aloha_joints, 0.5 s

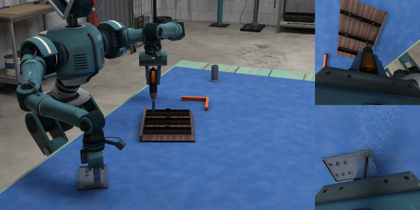R joints 77 44 -77 49 -100 87 -44, 584 -426 20, 0 1 -100, 74 -67 0, 8. L joints 101 23 -83 97 -78 100 26, 431 54 198, -1 0 -100, -76 -65 1, 32. Torso joints 278. Base. Camera 1478 -1224 747, -58 73 -37, 78 62 -1
[1.759, 0.407, -1.447, 1.685, -1.364, 1.750, 0.447, 0.29, 1.349, 0.764, -1.339, 0.855, -1.742, 1.520, -0.764, 0.07, 0.278, 0.000, 0.000, 0.000]

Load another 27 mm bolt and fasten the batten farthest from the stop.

[1.760, 0.405, -1.447, 1.680, -1.364, 1.752, 0.444, 0.00, 1.339, 0.758, -1.340, 0.844, -1.741, 1.508, -0.769, 0.08, 0.278, 0.000, 0.000, 0.000]
